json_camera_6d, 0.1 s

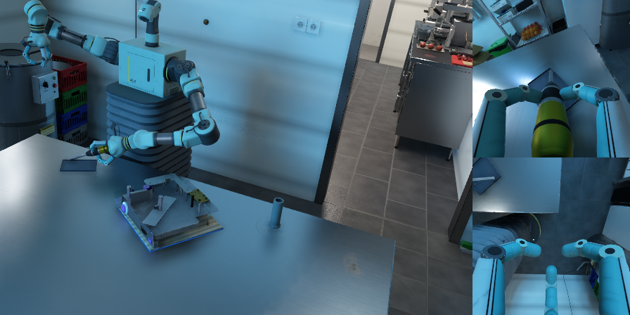R -892 -423 2086, -11 88 46, -65 -41 64, 36, tips 0 -26 133, 23 13 133, -22 13 133. L -614 -24 1986, -94 22 27, 12 -53 84, 28, tips 0 23 133, 17 -13 131, -21 -6 130. Base. Camera 1025, 11 -88 -46
{"right": {"position": [-0.892, -0.423, 2.086], "rotation": [-0.755, 0.226, -0.615, -0.646, -0.412, 0.642], "gripper": 0.036, "thumb": [0.000, -0.026, 0.133], "index": [0.023, 0.013, 0.133], "middle": [-0.022, 0.013, 0.133]}, "left": {"position": [-0.614, -0.024, 1.986], "rotation": [-0.330, -0.819, -0.469, 0.121, -0.529, 0.840], "gripper": 0.028, "thumb": [0.000, 0.023, 0.133], "index": [0.017, -0.013, 0.131], "middle": [-0.021, -0.006, 0.130]}, "base": [0.000, 0.000, 0.000]}

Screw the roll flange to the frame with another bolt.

{"right": {"position": [-0.892, -0.423, 2.086], "rotation": [-0.755, 0.226, -0.615, -0.646, -0.412, 0.642], "gripper": 0.036, "thumb": [0.000, -0.026, 0.133], "index": [0.023, 0.014, 0.133], "middle": [-0.022, 0.013, 0.133]}, "left": {"position": [-0.608, -0.028, 1.981], "rotation": [-0.341, -0.713, -0.613, 0.048, -0.664, 0.746], "gripper": 0.013, "thumb": [0.000, 0.007, 0.123], "index": [-0.003, 0.002, 0.113], "middle": [0.000, 0.004, 0.114]}, "base": [0.000, 0.000, 0.000]}
